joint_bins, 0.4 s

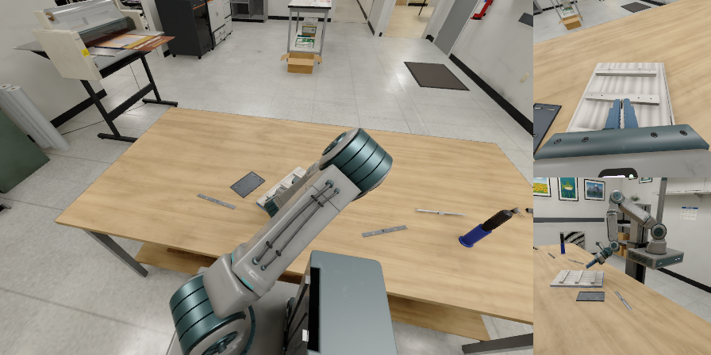R joints 138 54 37 134 15 -59 149, -87 -500 89, -28 -77 -58, -93 37 -5, 6. Torso joints 534. Base. Head -80 47. Camera -63 71 786, 12 -67 -73, -98 -17 0

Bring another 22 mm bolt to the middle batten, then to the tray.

114 155 117 125 133 64 140 0 128 128 128 128 128 128
